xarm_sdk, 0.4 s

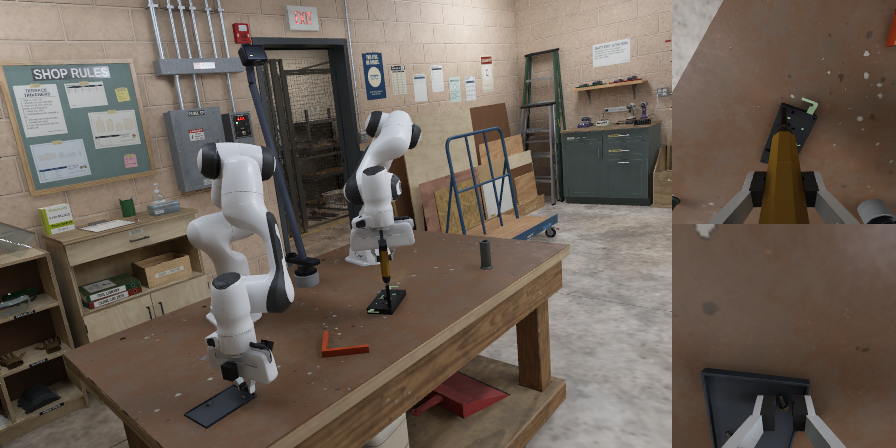R 511 -632 28, 0 0 -100, 98 22 0, 13. L 504 -71 195, -1 1 -100, -73 -68 0, 28. Camera 1510 -1163 643, -73 66 -21, 69 72 -13
right.set_servo_cartesian([511.1, -631.7, 28.4, -179.9, 0.0, 102.6])
right.set_gripper_position(143)
left.set_servo_cartesian([504.4, -70.9, 195.4, -179.9, 0.6, -47.0])
left.set_gripper_position(296)

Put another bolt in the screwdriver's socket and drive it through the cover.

left.set_servo_cartesian([503.5, -69.9, 197.8, -179.8, 0.4, -44.7])
left.set_gripper_position(1)
